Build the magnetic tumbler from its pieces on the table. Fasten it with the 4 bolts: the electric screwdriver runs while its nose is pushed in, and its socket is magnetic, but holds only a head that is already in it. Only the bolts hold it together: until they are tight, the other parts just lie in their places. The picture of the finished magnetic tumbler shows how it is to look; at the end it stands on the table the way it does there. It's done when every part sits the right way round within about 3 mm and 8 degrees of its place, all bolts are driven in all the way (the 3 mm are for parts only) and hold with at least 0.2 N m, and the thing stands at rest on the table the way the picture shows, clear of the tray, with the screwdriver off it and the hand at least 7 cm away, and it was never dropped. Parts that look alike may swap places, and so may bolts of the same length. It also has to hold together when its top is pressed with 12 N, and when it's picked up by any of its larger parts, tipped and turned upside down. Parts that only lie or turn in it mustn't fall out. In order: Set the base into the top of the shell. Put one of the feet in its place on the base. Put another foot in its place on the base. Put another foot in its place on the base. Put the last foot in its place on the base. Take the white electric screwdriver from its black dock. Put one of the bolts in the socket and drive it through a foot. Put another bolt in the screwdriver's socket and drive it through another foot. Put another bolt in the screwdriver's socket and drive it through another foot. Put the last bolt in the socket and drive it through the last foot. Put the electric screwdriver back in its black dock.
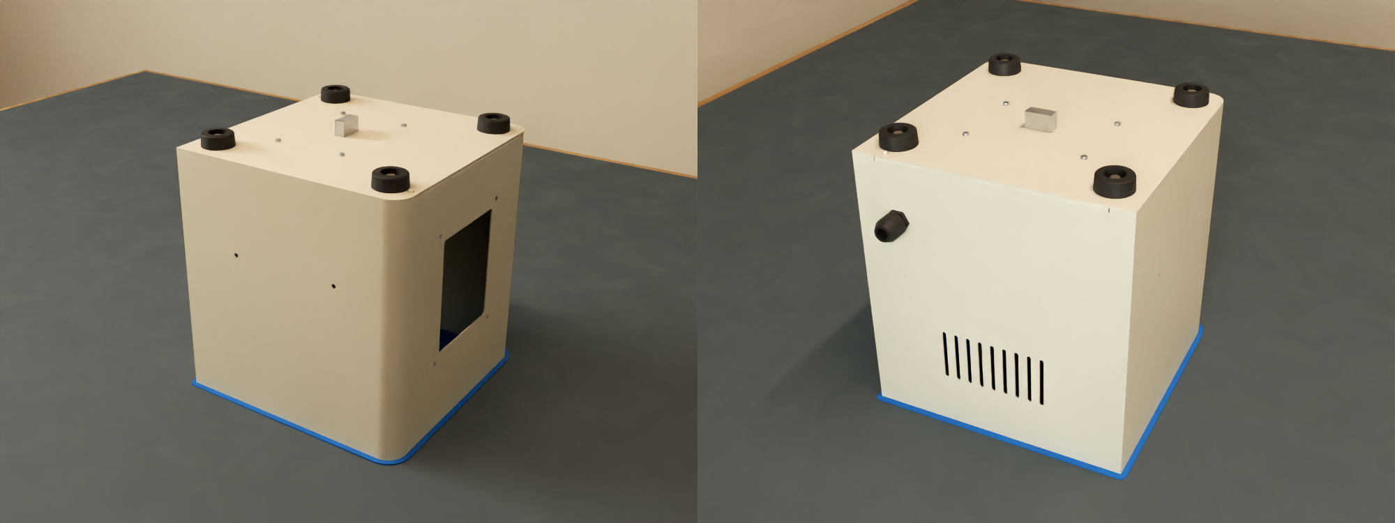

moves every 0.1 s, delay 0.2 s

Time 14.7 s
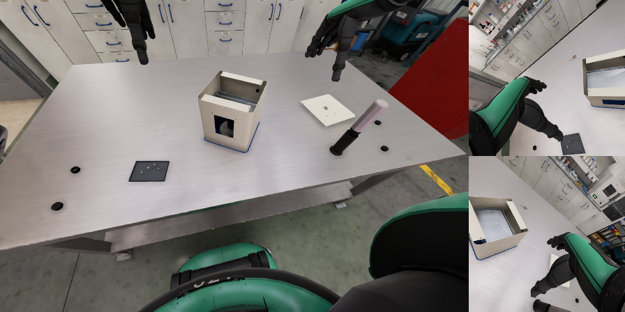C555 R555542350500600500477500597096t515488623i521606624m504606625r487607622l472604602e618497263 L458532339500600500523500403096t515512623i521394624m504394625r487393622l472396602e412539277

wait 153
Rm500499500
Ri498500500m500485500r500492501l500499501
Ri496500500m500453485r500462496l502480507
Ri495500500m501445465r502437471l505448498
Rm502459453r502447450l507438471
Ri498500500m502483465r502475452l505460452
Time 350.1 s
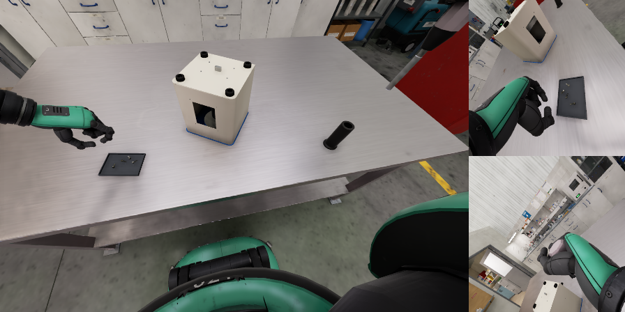C557 R578502339402496521521490597000t535560605i520536572m506536572r491533570l479531569e611575253 L410593315500600500416500446004t517467606i518439608m507457574r490460566l479461559e377537223

Rt499512493m501504479
Rm501504478
hold
hold
hold
Ri500506480
hold
hold
Rm500505478
hold
Rt500512493r499507477
hold
Rl499510476
hold
hold
hold
Rr500507477
hold
hold
Rt499512492
hold
hold
Rt499512493
hold
hold
hold
Rl499509476
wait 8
Rr500507477
hold
hold
hold
Rl499510476
hold
hold
hold
hold
hold
R499496499 L500498499
R498492498501499500500 L500497499500501500500
R492487497502497502500t499512493e503495503 L500494500499502500500
R484484496502494503500 L500492499499504499500
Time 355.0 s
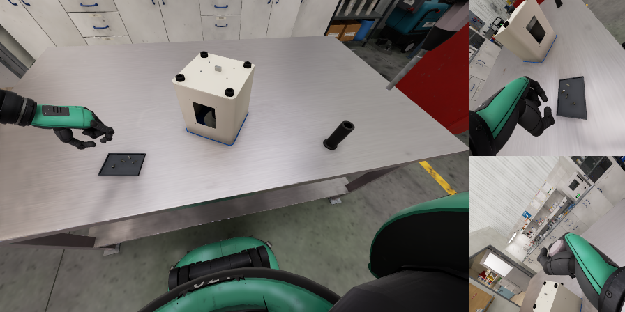C557 R577501338402495520521489597000t535560605i520536572m505536572r491533570l478531569e611574254 L410592315500600500416500446004t517467606i518439608m507457574r490460566l479461559e377537223

R473483492503491505500 L501491496498505499500
R464485489504489508500 L502492491497506499500
R457487488506487510500 L504498488497508498500
R454490488506486510500 L505507487496510498500
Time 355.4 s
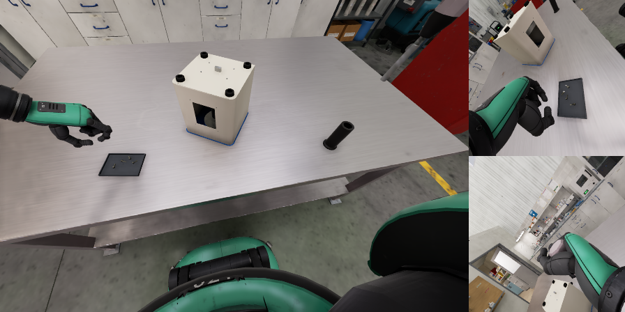C557 R567494335401486508510486599000t535560605i520536572m505536572r491533570l478531569e610574257 L410589313501600497412499452004t517467606i518439608m507457574r490460566l479461559e377536224

R453494488506485510500 L505516488495511498500e501502507
R452497488506485511500l500510476 L505521491495511498500
R451500487506485511500i501506480 L504523494495511498500
R451502486507485510500 L503522495495511498500
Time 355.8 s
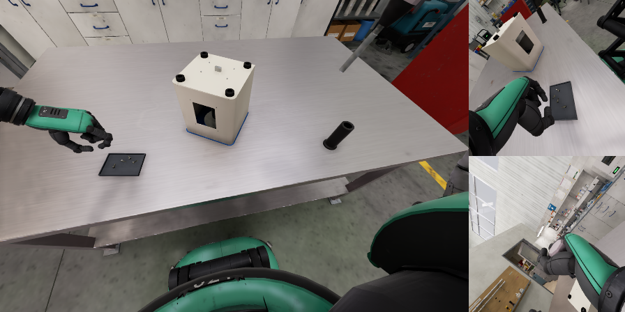C557 R547490329406470484491477597000t535560605i520536572m505536572r491533570l478531569e602580262 L413594308503599490406500467004t517467606i518439608m507457574r490460566l479461559e377537226

R452504487506486510500l499510476 L502519496496509499500
R455505488506487509500 L501517498497508500500
R462508490505489507500 L500514499497506500500
R471511493503492505500 L499510499498505500500
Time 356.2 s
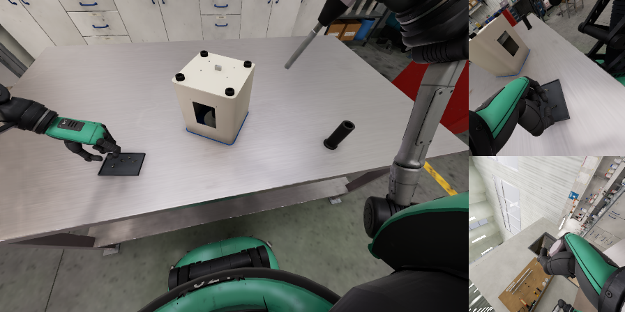C557 R529491323416459464477468592000t535560605i520536572m505536572r491533570l478531569e586588268 L414602306503599484402500479004t517467606i518439608m507457574r490460566l479461559e379541232

R482510495502495503500 L500506499499503500500
R491507497502497502500 L501503500
R497504499 L501501500500501500500
R499502500 L500501499
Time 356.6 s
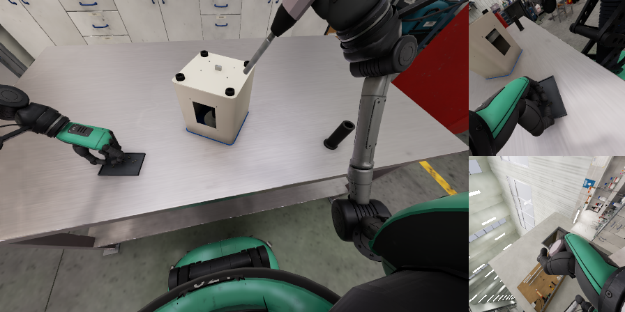C557 R518495319424454453470461587000t535560605i520536572m505536572r491533570l478530569e576592267 L414606306503598482401500485004t517467606i518439608m507457574r490460566l479461559e381543234

hold
hold
hold
R500499499
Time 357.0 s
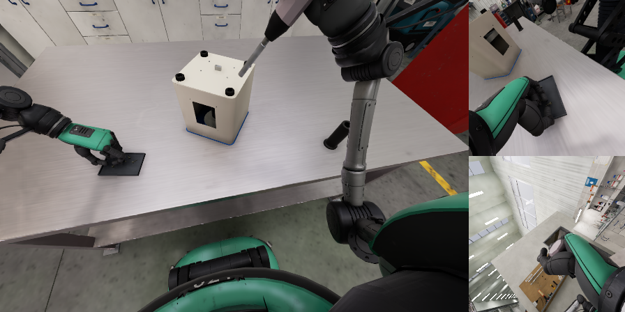C557 R518496320424454453470461587000t535560605i520536572m505536572r491533570l478530569e576593267 L414607306502598482401500486004t517467606i518439608m507457574r490460566l479461559e381543235

hold
hold
R500499499501500500500t499512492
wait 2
Ri500507480
Rl498510477
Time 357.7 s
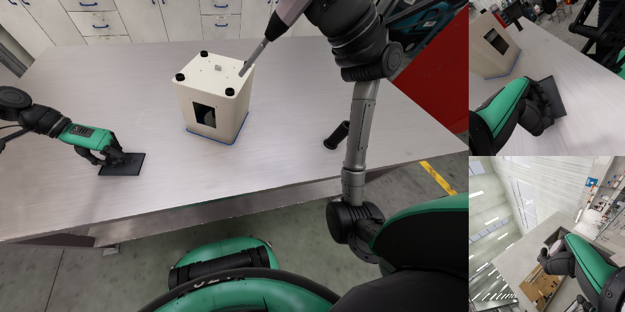C557 R518496319425454453470461587000t535561604i520536572m505536572r491533570l478530569e575593267 L414607306502598482401500486004t517467606i518439608m507457574r490460566l479461559e381543235

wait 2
Rl499510477
hold
L501499500
Rt499512494 L502500500500502500500
L503501500500503500500
L503502501500503500500
L502502500
L501503500
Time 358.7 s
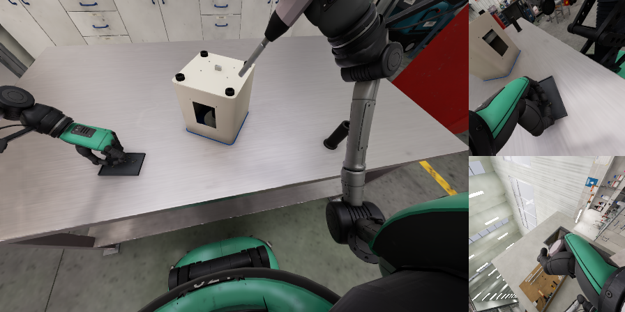C557 R518496319425454453470461587000t535560606i520536572m505536572r491533570l478530569e575593267 L415607306502598482401500489004t517467606i518439608m507457574r490460566l479461559e381543236

L500503500
Rt500513492 L500502500
L500502500
Rl499510476 L500502499
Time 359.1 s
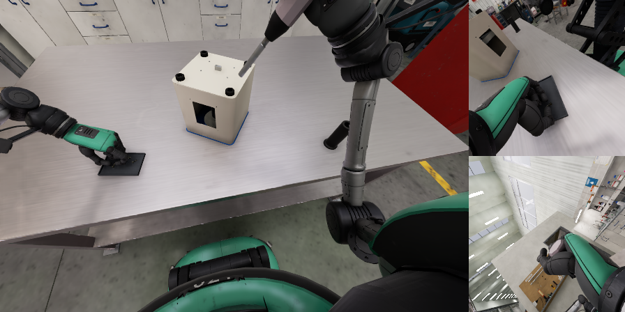C557 R518496319425454453470461587000t535560606i520536572m505536572r491533570l478530569e575593267 L415608307502598481401500490004t517467606i518439608m507457574r490460566l479461559e381544236

Rt499513491 L500502499
L500503499
L500499500
hold
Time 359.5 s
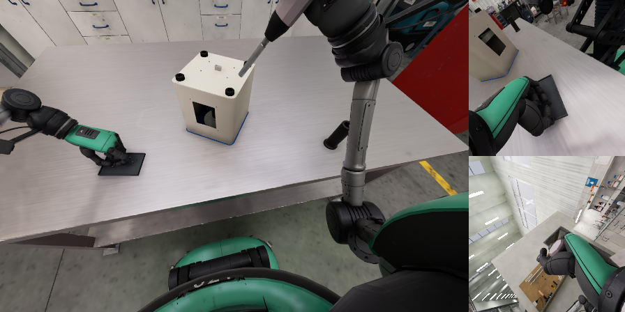C557 R518496319425454453470461587000t535560605i520536572m505536572r491533570l478530569e575593267 L415609307502598482401500490003t517466606i518440607m507457574r490460566l479461559e381544236

hold
Ri501506480 L500500499
hold
hold
hold
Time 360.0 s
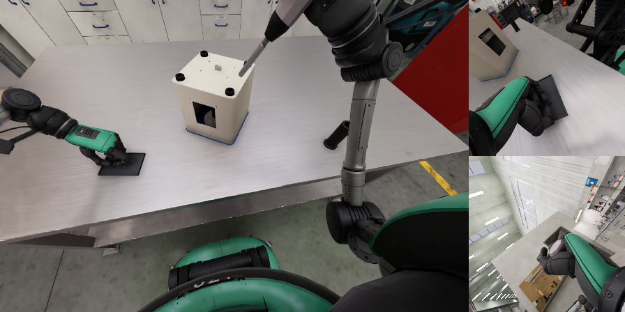C557 R518496319425454453470461587000t535561604i520536572m505536572r491533570l478530569e575593267 L415609307502598481401500490003t517466606i518439608m507457574r490460566l479461559e381544236

hold
L500502500
Rt498512493 L499504499
Rl500510476
hold
L500504499t500501502
Rl499510476 Li499500501
hold
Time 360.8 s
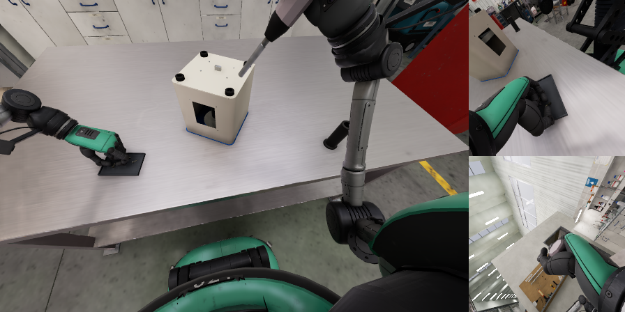C557 R518496320425454453470461587000t534560605i520536572m505536572r491533570l478530569e575593267 L415609307502598482401500489003t517466606i518440607m507457574r490460566l479461559e381544236

L500504499499500500500
Rt499512493 Lt500501501
Lt500498499i500502499m500500499r500500499
Lt501495498i501505498m500500497r500500497l500500497
Lt501493497i501506497
Lt501494498m500500497r500500497l501500497
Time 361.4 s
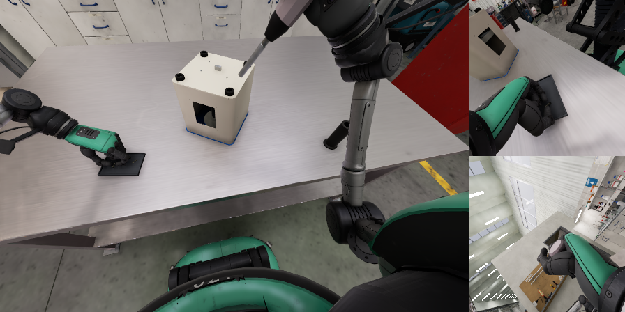C557 R518496319425454453470461587000t534560605i520536572m505536572r491533570l478530569e575593267 L415609307502598481401500489000t518464604i519443606m507457572r490460564l479461558e382544237

Li500503499m500500497r500500497l501499498
Lt500496499i500502500m500500497r500500497l501499498
Lt500497500m500500497r500500497l500500498
Lt500497500i500502500m500500497r500500497l500500498
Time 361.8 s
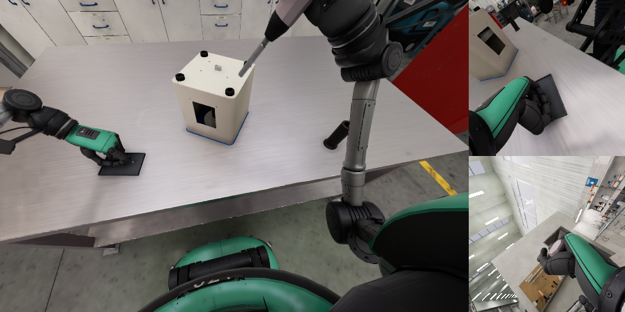C557 R518496319425454453470461587000t534560605i520536572m505536572r491533570l478530569e575593267 L415609307501598481401499489000t518460603i519446605m507457569r490460561l479460555e382544237

Lt499500501i500500501m500500497l500500498
Ri500507480l499510477 Lt499501502m500499498r500499499l500499499
Lt499499500i500501500m500499500r500498500
Rt500512493 Lt500498499i501502499m500499499r500498499l500499499
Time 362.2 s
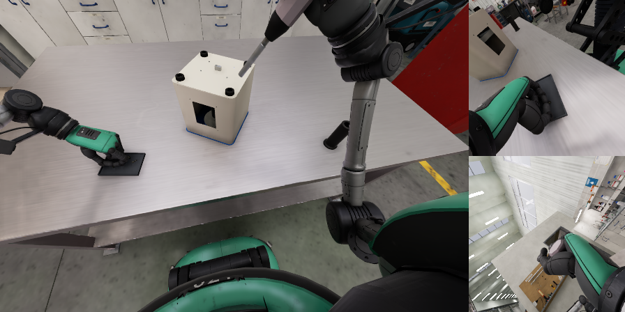C557 R518496319425454453470461587000t534560605i520536572m505536572r491533570l478530569e575593267 L415609307502598481401500489000t518460604i519446606m507456565r490460558l479460553e382544237

Lt500497499
Lt500498500i500502500m500499498r499499498
hold
Ll500499499
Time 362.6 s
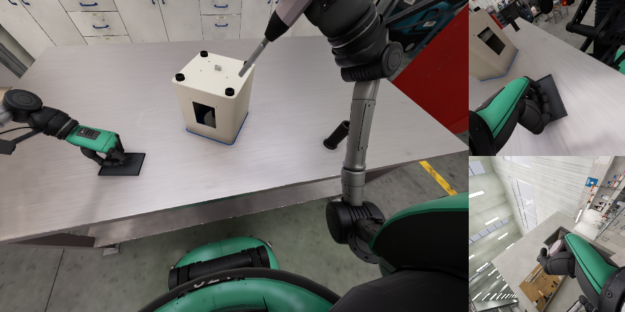C557 R518496319425454453470461587000t535560605i520536572m505536572r491533570l478530569e575593267 L415609307502598481401500489000t519460604i520446606m507455564r490458557l479459552e382544237

Rt499513492
Lt500499500i500501500m500501501l500500501
Lt500497499i501503499r500500501
Lt500496498i501504498l500501500
Lt500495498m500500499r500499499l500500499
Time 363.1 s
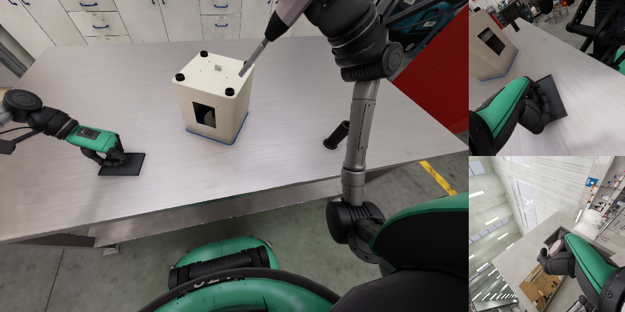C557 R518496319425454453470461587000t535560605i520536572m505536572r491533570l478530569e575593267 L415609307502598481401500489000t518460604i519446606m507455564r490458556l478458552e382544237

hold
hold
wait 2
Rl498510477
Ri501507480 L499502499t500496499i500504499
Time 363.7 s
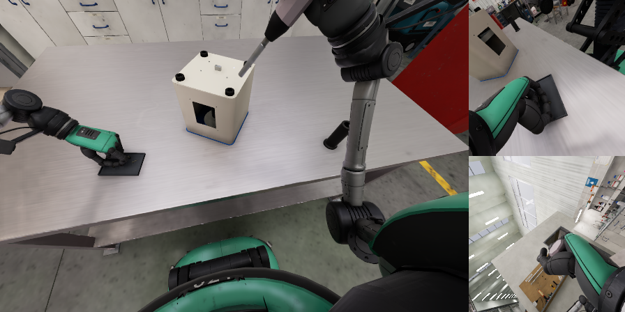C557 R518496319425454453470461587000t535560605i520536572m505536572r491533570l478530569e575593267 L415609307502598481401500489000t518460604i520446606m507456563r490457556l478458551e382544237

L499500499i500503499
Rt498513491l499510477 L499497500t500497499
L500494500
L500492500
L500492499
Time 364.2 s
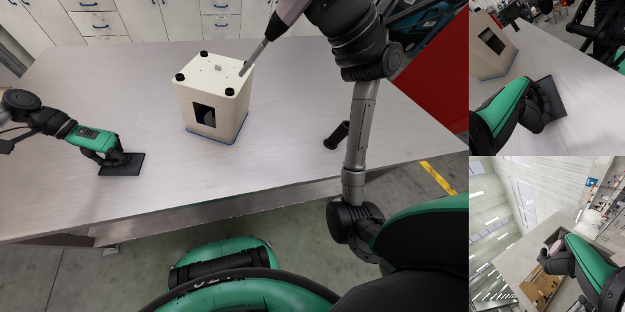C557 R518496319425454453470461587000t535561605i520536572m505536572r491533570l478530569e575593267 L415608306502598481401500490000t518459605i519446607m507456563r490457556l478458551e381544236

Rt499512493 L501493500
hold
L500499500
hold
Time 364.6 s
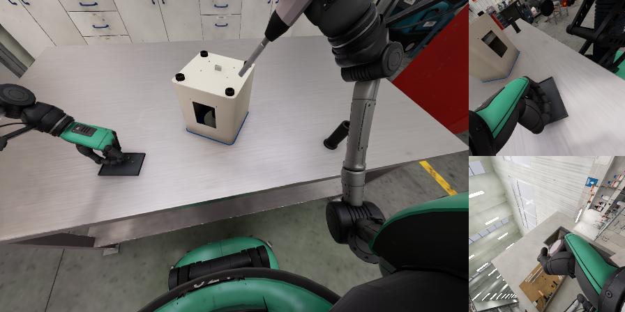C557 R518496319425454453470461587000t534561604i520536572m505536572r491533570l478530569e575593267 L415605307502598481401500489000t518459605i519446607m507456563r490457556l478458551e381543236

L500500499
hold
hold
Rt499512493
Rl499510476
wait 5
L500499500
L500498500499499501500
L501495501497498501500
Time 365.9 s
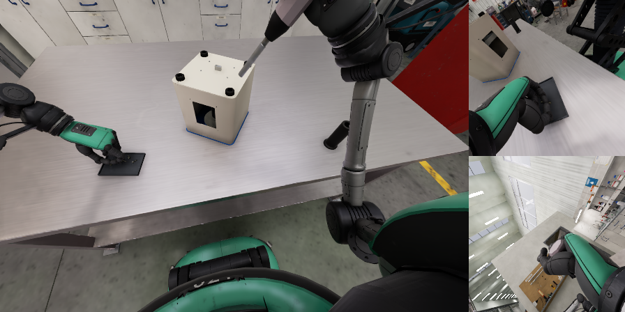C557 R518496319425454453470461587000t535560605i520536572m505536572r491533570l478530569e575593267 L415605307502598481401500489000t518459605i519446607m507456563r490457556l478458551e381543236

L502492501494496502500
L504489502492495502500
L506488503491494502500
Rl500510476 L507489504490494503500
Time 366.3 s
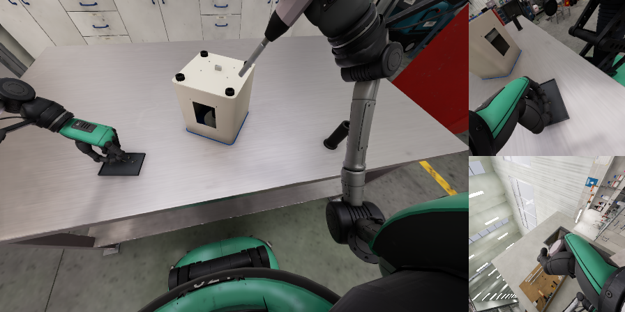C557 R518496319425454453470461587000t535560605i520536572m505536572r491533570l478530569e575593267 L416602307501596473401496485000t518459605i519446607m507456563r490457556l478458551e382543238

L509490504490494503500
L510491505490493502500
Rt500512493l499510476 L510492505490493502500
L510493505490494502500
